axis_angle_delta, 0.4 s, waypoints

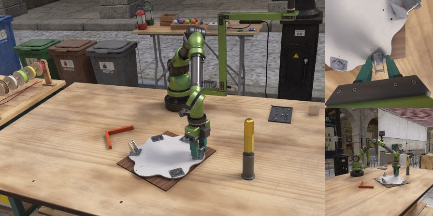R 431 233 43, -1 0 -100, -93 36 0, 40. Camera 1436 589 783, -80 -39 -45, -39 92 -10

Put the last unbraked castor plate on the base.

position: -0.1 0.1 1.7; rotation: -0.44 -0.03 -0.90 0.4
